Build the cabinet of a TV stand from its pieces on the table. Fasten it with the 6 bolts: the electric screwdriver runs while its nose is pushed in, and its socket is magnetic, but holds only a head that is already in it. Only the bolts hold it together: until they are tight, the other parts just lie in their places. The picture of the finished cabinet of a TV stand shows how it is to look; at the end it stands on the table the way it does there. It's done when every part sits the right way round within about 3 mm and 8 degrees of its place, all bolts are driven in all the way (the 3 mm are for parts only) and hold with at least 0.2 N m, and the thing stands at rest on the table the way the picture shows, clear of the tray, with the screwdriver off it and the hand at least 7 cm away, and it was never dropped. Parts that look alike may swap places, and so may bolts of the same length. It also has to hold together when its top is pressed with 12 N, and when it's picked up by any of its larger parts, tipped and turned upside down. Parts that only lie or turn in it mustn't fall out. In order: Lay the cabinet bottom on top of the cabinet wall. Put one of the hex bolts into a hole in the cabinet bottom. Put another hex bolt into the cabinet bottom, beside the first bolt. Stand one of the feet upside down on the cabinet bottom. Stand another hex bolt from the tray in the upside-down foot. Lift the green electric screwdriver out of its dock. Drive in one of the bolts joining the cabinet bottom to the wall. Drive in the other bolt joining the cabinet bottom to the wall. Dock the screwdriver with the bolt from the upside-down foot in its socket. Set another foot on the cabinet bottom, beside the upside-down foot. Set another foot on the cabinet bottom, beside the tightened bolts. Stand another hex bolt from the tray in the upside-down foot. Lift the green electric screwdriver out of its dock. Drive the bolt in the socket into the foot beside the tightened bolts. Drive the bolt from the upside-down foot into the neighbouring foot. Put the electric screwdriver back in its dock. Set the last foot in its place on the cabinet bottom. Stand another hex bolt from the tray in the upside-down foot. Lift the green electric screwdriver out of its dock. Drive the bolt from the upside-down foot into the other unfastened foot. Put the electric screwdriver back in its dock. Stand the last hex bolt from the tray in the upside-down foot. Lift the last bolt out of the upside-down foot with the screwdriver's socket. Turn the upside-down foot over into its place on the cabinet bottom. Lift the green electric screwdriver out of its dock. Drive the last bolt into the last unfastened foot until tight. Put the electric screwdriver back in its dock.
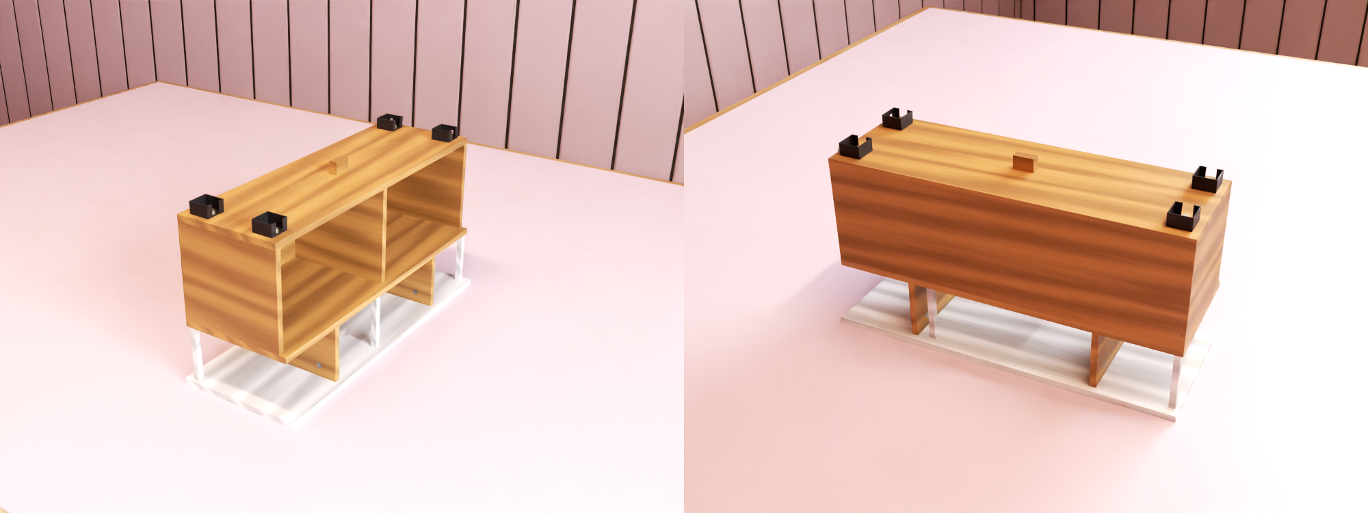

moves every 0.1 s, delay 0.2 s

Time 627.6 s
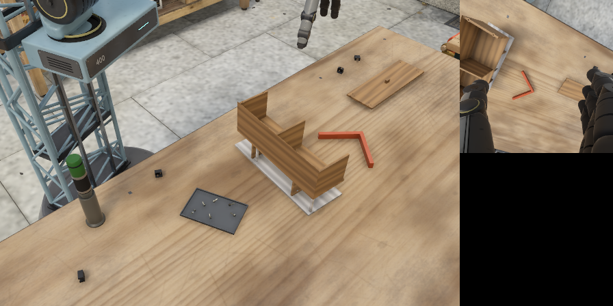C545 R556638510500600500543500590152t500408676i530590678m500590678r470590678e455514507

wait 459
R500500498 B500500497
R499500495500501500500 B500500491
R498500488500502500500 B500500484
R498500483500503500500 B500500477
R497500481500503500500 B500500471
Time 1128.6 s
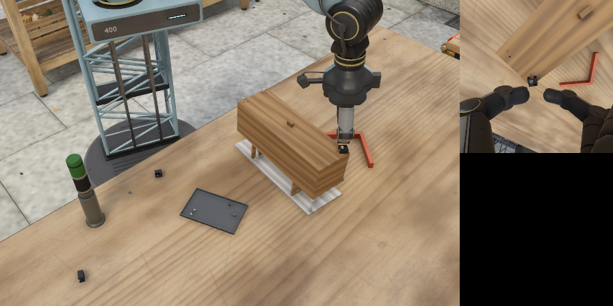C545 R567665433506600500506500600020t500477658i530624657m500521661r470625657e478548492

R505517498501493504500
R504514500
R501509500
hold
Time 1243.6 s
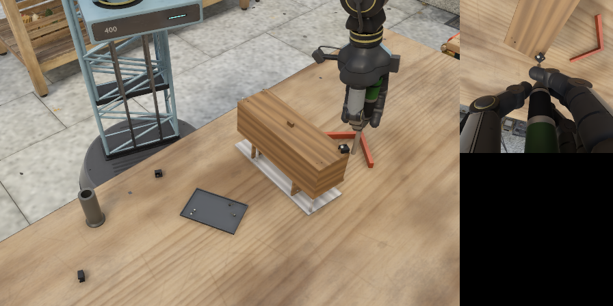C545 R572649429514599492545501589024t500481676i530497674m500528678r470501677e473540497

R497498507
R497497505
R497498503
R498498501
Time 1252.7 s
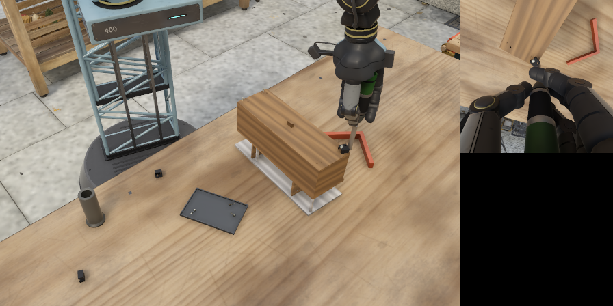C545 R570649432514599492545501589024t500481676i530497674m500528678r470501677e471537498

R499498499
hold
R499499500
hold
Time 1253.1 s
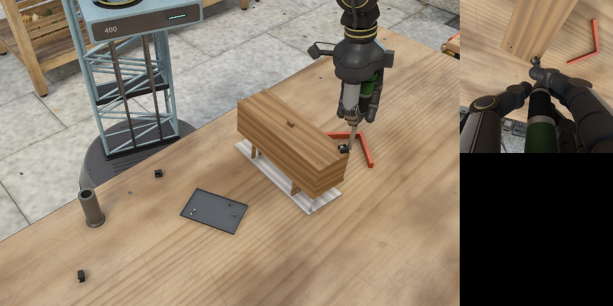C545 R570649432514599492545501589024t500481676i530497674m500528678r470501677e471537498

hold
hold
hold
hold
hold
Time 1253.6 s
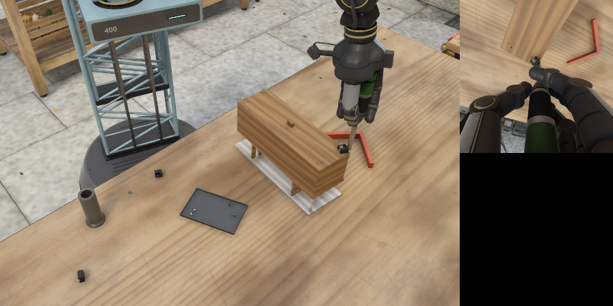C545 R569649432514599492545501589024t500481676i530497674m500528678r470501677e471537498

hold
hold
hold
hold
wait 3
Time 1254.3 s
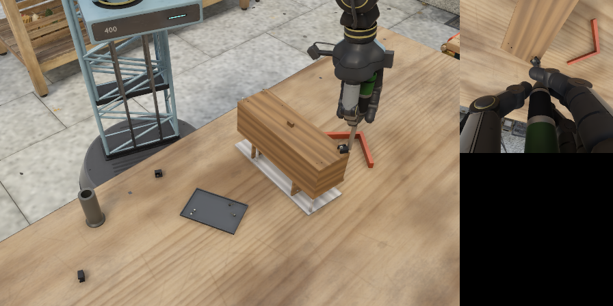C545 R569649432514599492545501589024t500481676i530497674m500528678r470501677e471537498

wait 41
Rt500515494
hold
hold
hold
hold
hold
hold
hold
hold
hold
hold
hold
hold
hold
hold
hold
hold
hold
hold
hold
hold
hold
hold
hold
hold
R500499501
R501499501
R502499503
R501498506
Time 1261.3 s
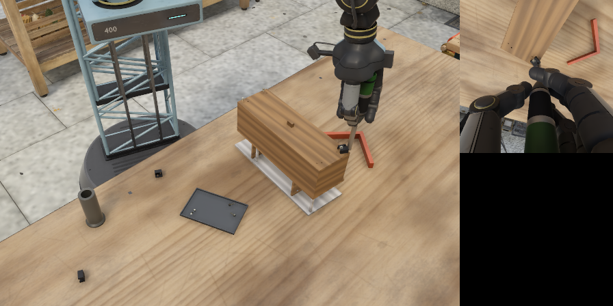C545 R569649432514599492545501589024t500481676i530497674m500528678r470501677e471537498

R499498509
R496497510
R493498509
R491498505
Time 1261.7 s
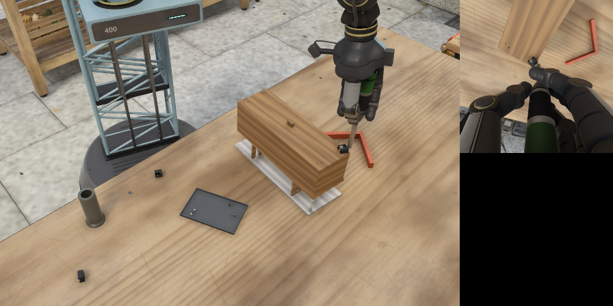C545 R570649434514599492545501589024t500481676i530497674m500528678r470501677e471536499

R489498502
R488498499
R487499498
R486499497
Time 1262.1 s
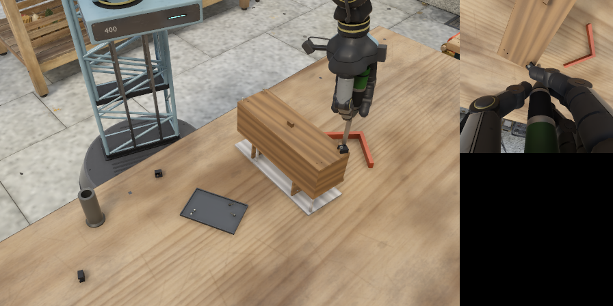C545 R567648437514599492545501589024t500481676i530497674m500528678r470501677e469533501

R488499496
R491499494
R495498492
R498498491
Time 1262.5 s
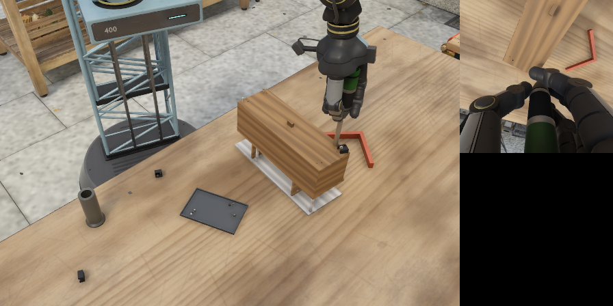C545 R561648435514599492545501589024t500481676i530497674m500528678r470501677e465531500

R500498492
R501499493
R502499495
R502498497
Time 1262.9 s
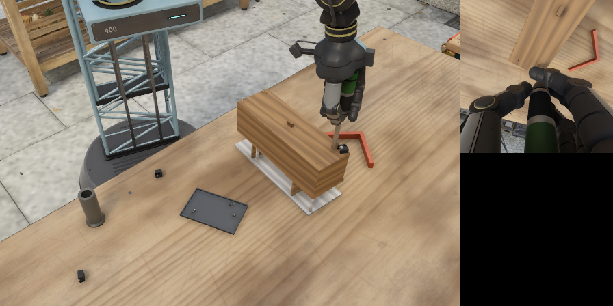C545 R560648432514599492545501589024t500481676i530497674m500528678r470501677e465533499

R502499499
R501499500
R501499500
hold
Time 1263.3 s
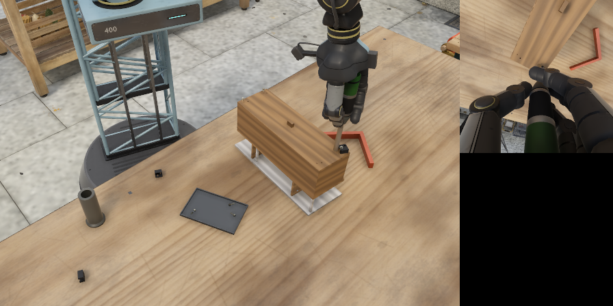C545 R561648431514599492545501589024t500481676i530497674m500528678r470501677e466534498

R501499500
R501499500
R501499500
R501499500
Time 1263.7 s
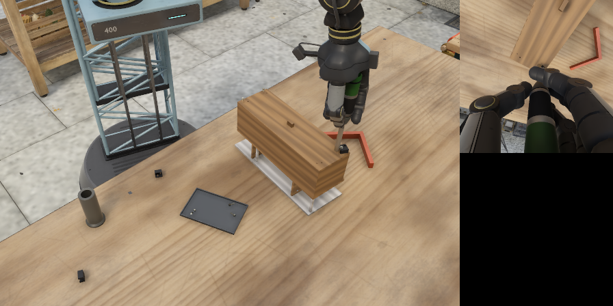C545 R562648430514599492545501589024t500481676i530497674m500528678r470501677e466534498

R501499500
hold
hold
hold
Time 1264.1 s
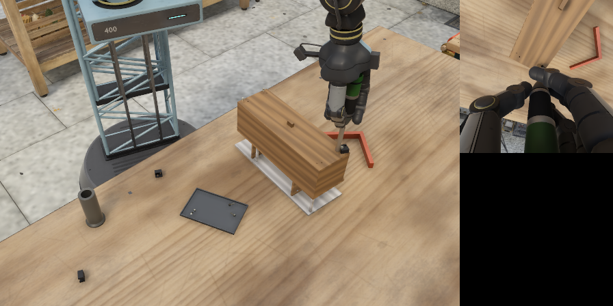C545 R562648430514599492545501589024t500481676i530497674m500528678r470501677e466534498

hold
hold
hold
hold
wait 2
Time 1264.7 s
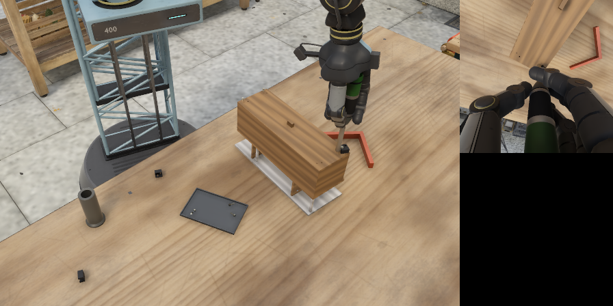C545 R562648430514599492545501589024t500481676i530497674m500528678r470501677e466534498

hold
hold
hold
hold
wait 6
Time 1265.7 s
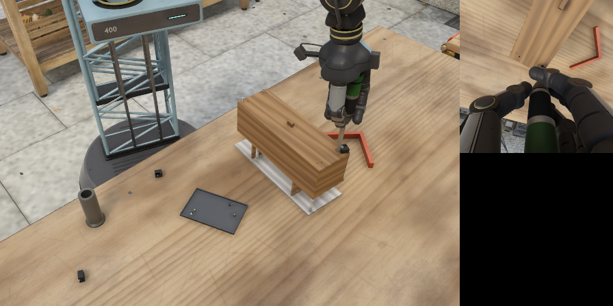C545 R562648430514599492545501589024t500481676i530497674m500528678r470501677e466534498

hold
hold
hold
hold
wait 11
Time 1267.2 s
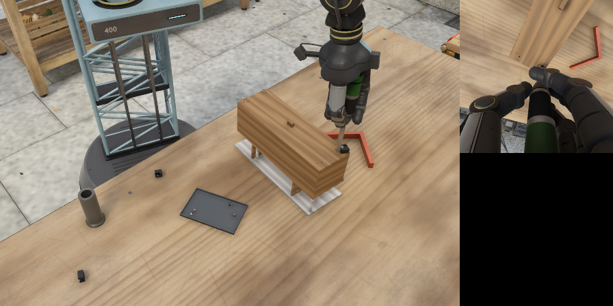C545 R562648430514599492545501589024t500481676i530497674m500528678r470501677e466534498

hold
hold
hold
hold
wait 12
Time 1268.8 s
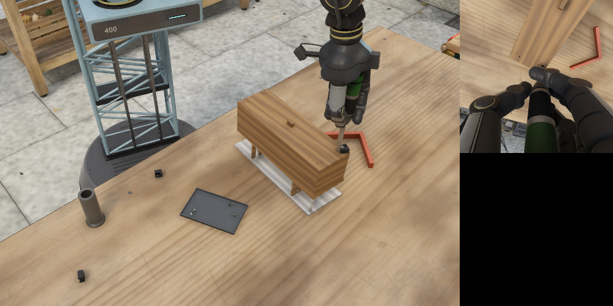C545 R562648430514599492545501589024t500481676i530497674m500528678r470501677e466534498

hold
hold
hold
hold
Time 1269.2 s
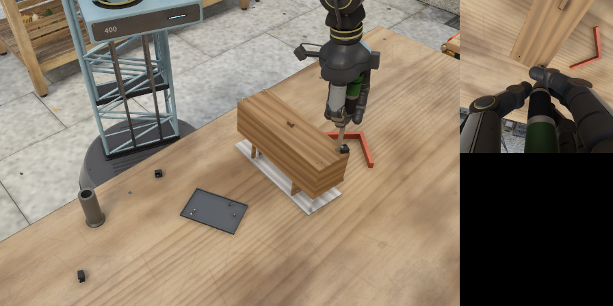C545 R562648430514599492545501589024t500481676i530497674m500528678r470501677e466534498

hold
hold
hold
hold
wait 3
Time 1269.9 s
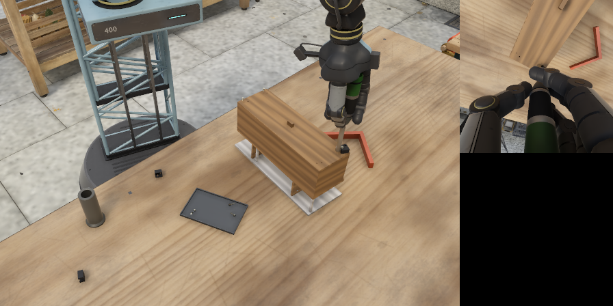C545 R562648430514599492545501589024t500481676i530497674m500528678r470501677e466534498

hold
hold
hold
hold
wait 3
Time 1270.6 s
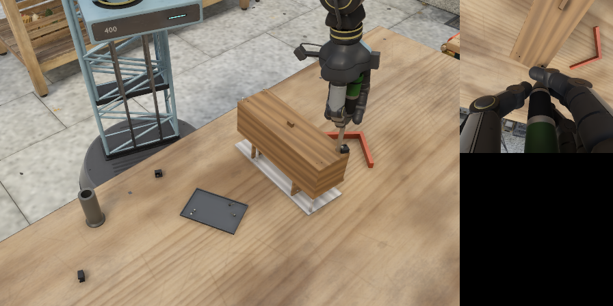C545 R562648430514599492545501589024t500481676i530497674m500528678r470501677e466534498

hold
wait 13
R498497500
R494492500
R489488502e494491508
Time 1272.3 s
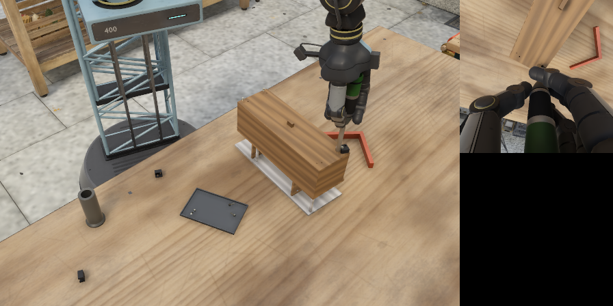C545 R562648430514599492545501589024t500481676i530497674m500528678r470501677e466534498

R483488510
R480492521
R476494532
R474494539
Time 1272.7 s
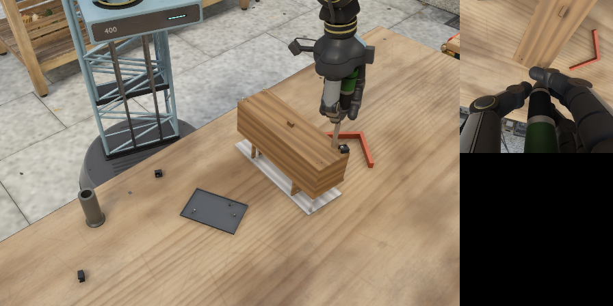C545 R559645432514599492545501589024t500481676i530497674m500528678r470501677e464531501

R473495543
R473496543501500501500
R474496543
R475496543
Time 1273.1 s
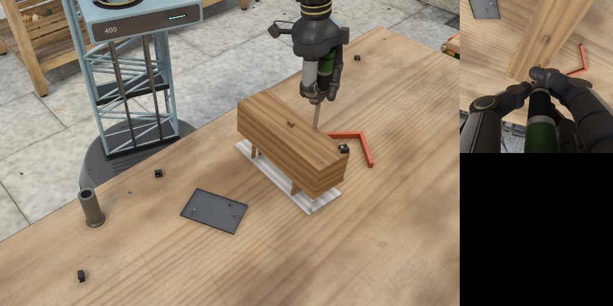C545 R549643447514599492545501589024t500481676i530497674m500528678r470501677e455520511

R475496544
R475496543i500499500r500497499
R474496542
R473497541
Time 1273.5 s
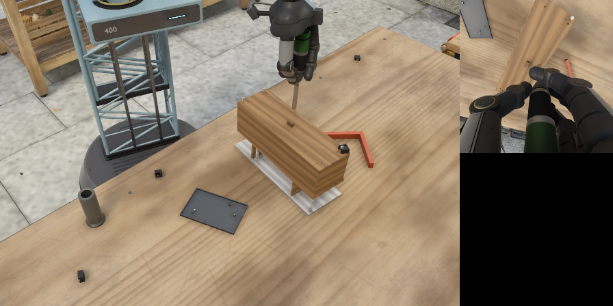C545 R537642467514599492546501589024t500481676i530497674m500528678r470501677e446509527

R474497540r500498499
R478498536
R484500527
R490502516
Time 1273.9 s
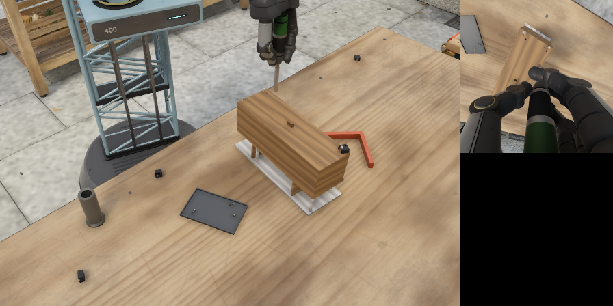C545 R528642482514599492545501589023t500481676i530496674m500528678r470500677e440504537

R495504506
R498504501
R500503499
hold
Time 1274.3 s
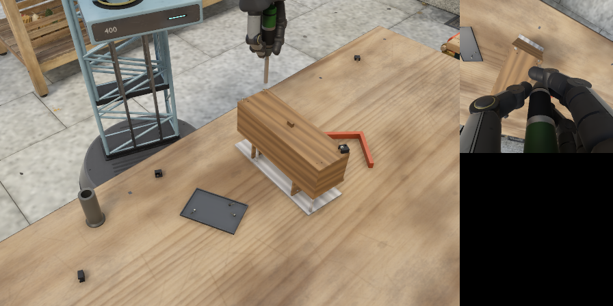C545 R523643490514599492545501589023t500481676i530496674m500528678r470500677e437502543

hold
hold
hold
hold
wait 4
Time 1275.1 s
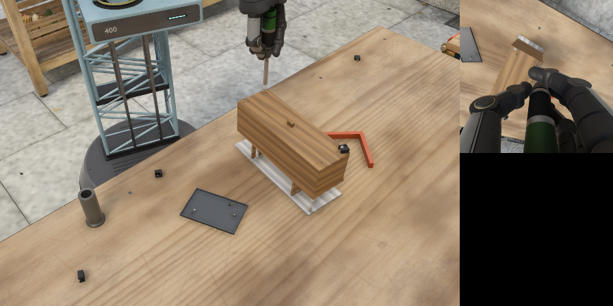C545 R523644489513599493545500589023t500481676i530496674m500528678r470500677e437503542

hold
hold
hold
hold
hold
hold
hold
hold
hold
hold
hold
hold
hold
hold
Rm500478493
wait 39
R499500501
R498502501
R498504501
R498504500
R499504500
R499503500
